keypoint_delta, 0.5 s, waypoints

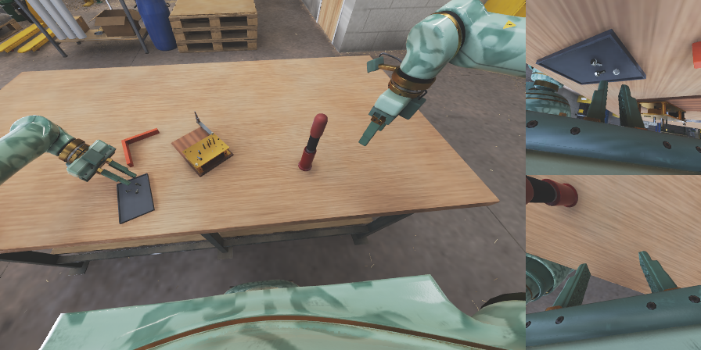R 287 326 339, 0 100 1, 74 0 68, 70. L -419 467 286, 67 72 -19, 27 -1 96, 17. Base. Camera 509, 0 84 54, 100 0 0

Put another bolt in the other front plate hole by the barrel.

R500500500 L515514502486513492481513493
